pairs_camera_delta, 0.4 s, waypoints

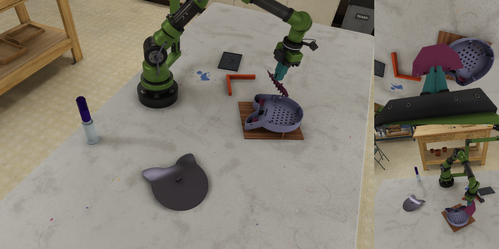R 348 -184 1141, -13 70 70, 37 69 -62, 4. Camera 811, 1 -71 -70

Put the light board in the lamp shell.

position x=-13 y=+34 z=-46 rotation rx=-2.0 ry=+15.6 rz=+19.2 grip=-4
